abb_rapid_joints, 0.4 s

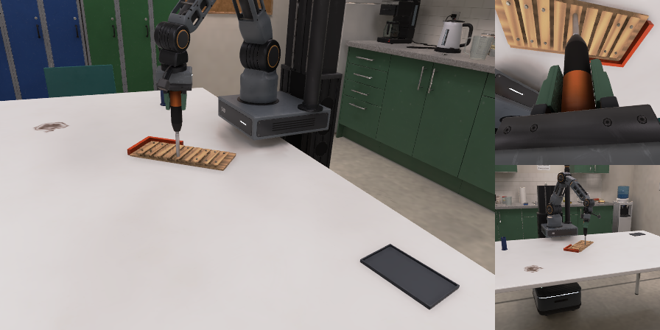R joints -28 22 109 -7 55 -36, 427 177 181, -5 -13 -99, 93 -37 0, 33. Torso joints 480. Base. Camera 726 1208 469, -42 -81 -41, -89 45 3
MoveAbsJ [-28.2,21.9,109.1,-6.7,55.4,-35.9], vmax, fine, tool0;
g_MoveTo 33.2;
Set_torso [479.9];
Set_base [0.0,0.0,0.0];

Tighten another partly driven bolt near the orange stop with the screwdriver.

MoveAbsJ [-27.6,22.1,108.2,-5.7,56.8,-37.3], vmax, fine, tool0;
g_MoveTo 0.1;
